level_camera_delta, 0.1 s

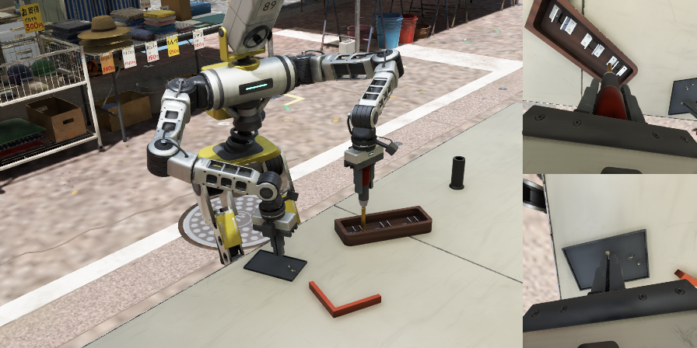R -7 888 1351, 8 99 7, 88 -3 -48, 2. L 242 769 1475, 1 100 -1, -78 0 -63, 34. Base. Camera 930, -3 43 90, 100 6 0

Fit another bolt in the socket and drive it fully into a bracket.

R528482515520509482502 L500507500500500501490 B500500500
